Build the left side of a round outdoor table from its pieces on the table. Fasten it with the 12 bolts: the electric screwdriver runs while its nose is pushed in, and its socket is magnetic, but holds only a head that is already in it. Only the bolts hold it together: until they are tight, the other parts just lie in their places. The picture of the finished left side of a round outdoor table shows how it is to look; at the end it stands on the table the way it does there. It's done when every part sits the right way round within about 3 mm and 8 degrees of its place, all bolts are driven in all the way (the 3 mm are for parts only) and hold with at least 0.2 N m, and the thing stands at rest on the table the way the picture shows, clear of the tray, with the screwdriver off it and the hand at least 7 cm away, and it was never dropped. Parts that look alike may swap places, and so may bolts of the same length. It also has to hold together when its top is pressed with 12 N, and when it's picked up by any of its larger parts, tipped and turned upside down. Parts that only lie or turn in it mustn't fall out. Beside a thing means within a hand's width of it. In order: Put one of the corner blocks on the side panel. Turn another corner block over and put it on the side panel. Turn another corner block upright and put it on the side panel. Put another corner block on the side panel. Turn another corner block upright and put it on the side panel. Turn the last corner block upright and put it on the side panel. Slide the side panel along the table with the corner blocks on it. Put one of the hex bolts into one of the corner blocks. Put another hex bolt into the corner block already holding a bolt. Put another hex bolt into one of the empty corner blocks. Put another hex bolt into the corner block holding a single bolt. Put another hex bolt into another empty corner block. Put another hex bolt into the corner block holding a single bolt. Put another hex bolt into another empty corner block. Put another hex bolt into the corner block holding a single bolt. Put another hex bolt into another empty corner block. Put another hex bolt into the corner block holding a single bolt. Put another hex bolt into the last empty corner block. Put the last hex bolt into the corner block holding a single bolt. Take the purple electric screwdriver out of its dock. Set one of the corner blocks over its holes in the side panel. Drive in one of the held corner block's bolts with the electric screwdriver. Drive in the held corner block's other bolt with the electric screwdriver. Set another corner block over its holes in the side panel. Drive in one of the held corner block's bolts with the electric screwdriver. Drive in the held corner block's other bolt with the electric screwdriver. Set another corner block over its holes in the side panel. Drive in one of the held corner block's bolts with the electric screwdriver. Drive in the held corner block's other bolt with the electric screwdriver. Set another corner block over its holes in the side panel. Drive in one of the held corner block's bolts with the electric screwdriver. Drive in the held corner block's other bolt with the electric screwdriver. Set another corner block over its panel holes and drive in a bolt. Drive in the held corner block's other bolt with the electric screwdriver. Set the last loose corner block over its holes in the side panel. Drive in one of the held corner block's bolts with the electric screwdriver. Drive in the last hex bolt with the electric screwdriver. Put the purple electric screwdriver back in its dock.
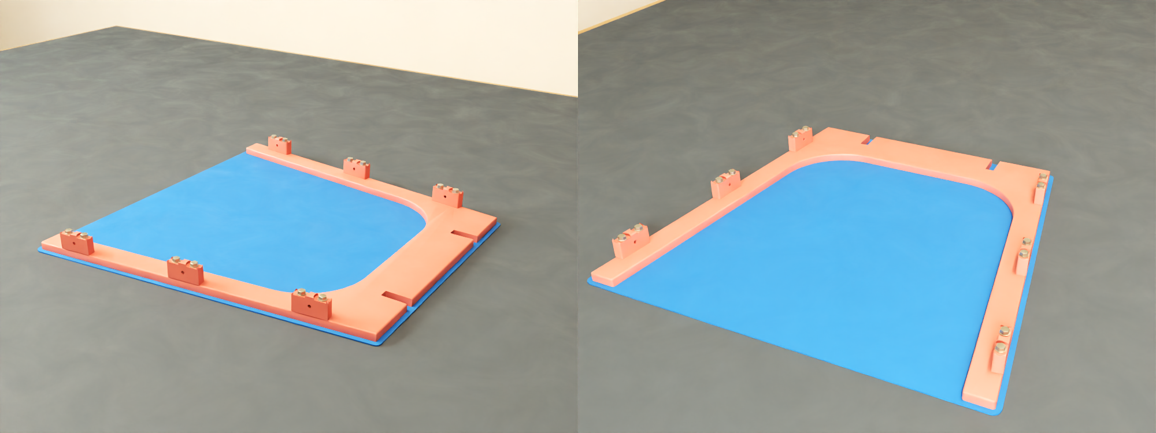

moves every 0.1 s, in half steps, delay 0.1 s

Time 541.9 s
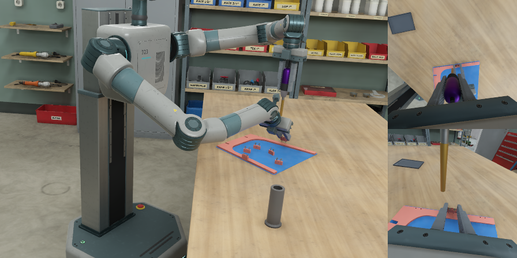C518 R604647674548562563580500440028e499615587 L599597676499600500580501440034e584548759

R496512501500500500500 L524548488
R496510499 L512552495
R498508499 L504550499
L500540500
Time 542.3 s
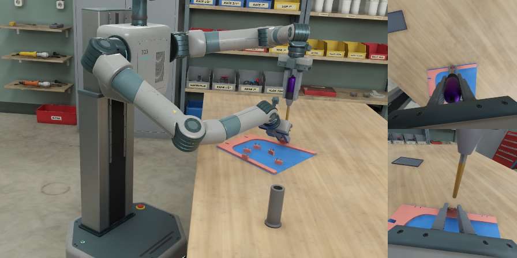C518 R604649674548562563580500440028e499616588 L603606674500600500580500440034e586551756

R498502499 L498528501
hold
hold
hold
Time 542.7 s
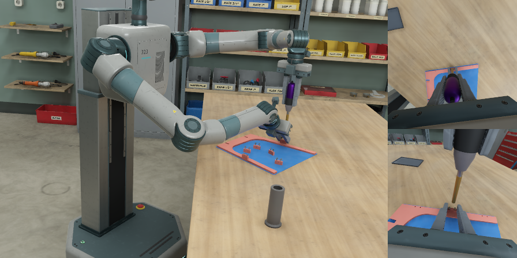C518 R604649674548561563580500440028e499617588 L603611674500600500580500440034e586555757

hold
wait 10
L494498498
L490500497
L486504496
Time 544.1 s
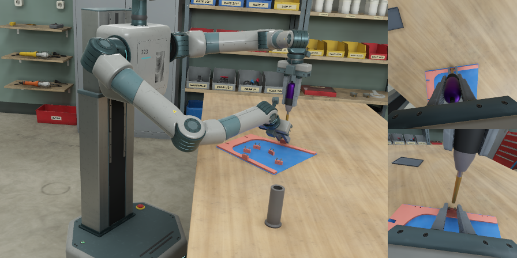C518 R604649674548561563580500440028e499617588 L603611674500600500580500440034e586555757

L482508497
L482510497
L485508500
L491504502
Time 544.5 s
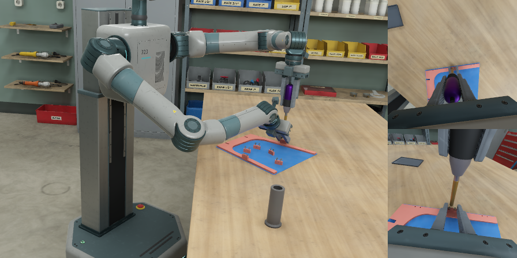C518 R604649674548561563580500440028e499617588 L601612674500600500580500440034e586555757

L496500501
hold
hold
hold
hold
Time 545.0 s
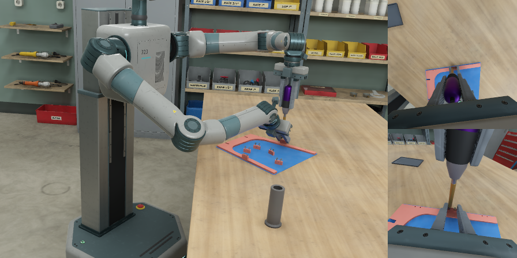C518 R604649674548561563580500440028e499617588 L600613674500600500580500440034e586556757

hold
L498498499
L498502499
L498504499
L498504499
L498502499
L498502499
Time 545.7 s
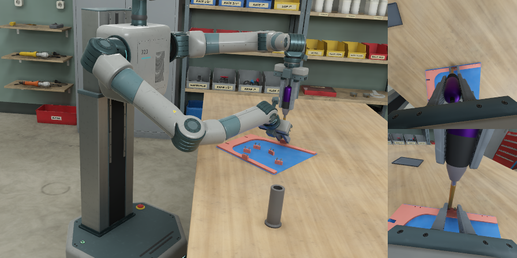C518 R604649674548561563580500440028e499617588 L600615674500600500580500440034e586556757

L498504499
L496506499
L496506499
hold
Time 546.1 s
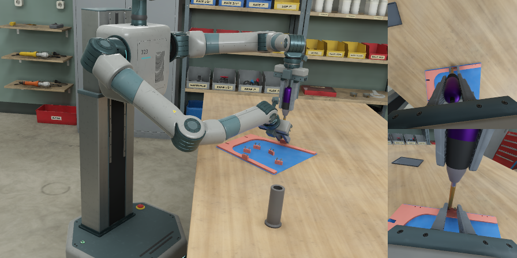C518 R604649674548561563580500440028e499617588 L601615674500600500580500440034e586557757

L498506499
hold
L496504499
L496506499
hold
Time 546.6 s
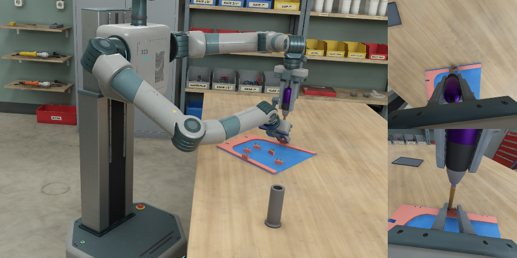C518 R604649674548561563580500440028e499617588 L601616674500600500580500440034e586557757

hold
L498506499
hold
hold
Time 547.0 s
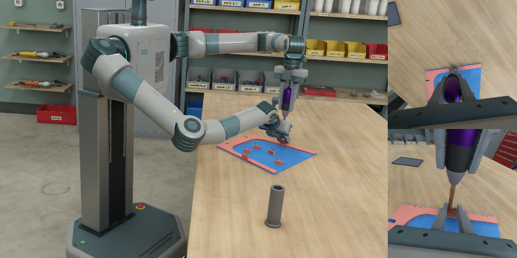C518 R604649674548561563580500440028e499617588 L601616674500600500580500440034e586557757

L496506501
hold
hold
L498506499
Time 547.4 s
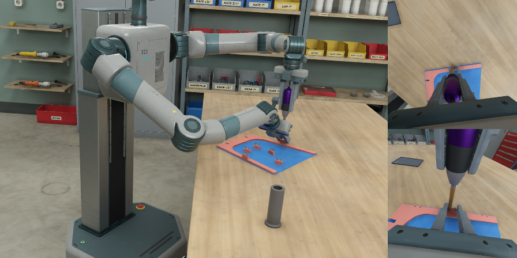C518 R604649674548561563580500440028e499617588 L600617674500600500580500440034e586558757

hold
L498506499
hold
L498508501
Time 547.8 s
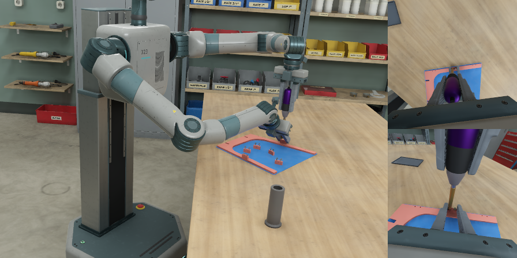C518 R604649674548562563580500440028e499617588 L601617674500600500580500440034e586558757

hold
hold
hold
hold
